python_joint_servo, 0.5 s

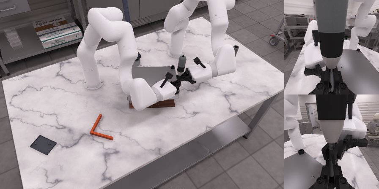R joints 53 28 -45 120 98 97 -140, 483 9 201, -18 97 -18, 98 18 -1, 10. L joints -7 23 15 113 70 88 -134, 485 38 241, -34 -93 -17, -94 34 0, 10. Camera 1110 -552 1049, -58 33 -75, 49 87 0
right.servo_j([0.932, 0.497, -0.789, 2.097, 1.704, 1.684, -2.442])
right.gripper.move(0.010)
left.servo_j([-0.118, 0.396, 0.270, 1.965, 1.222, 1.530, -2.345])
left.gripper.move(0.010)

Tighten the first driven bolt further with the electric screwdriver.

right.gripper.move(0.000)
left.servo_j([-0.122, 0.359, 0.270, 2.013, 1.262, 1.498, -2.353])
left.gripper.move(0.025)
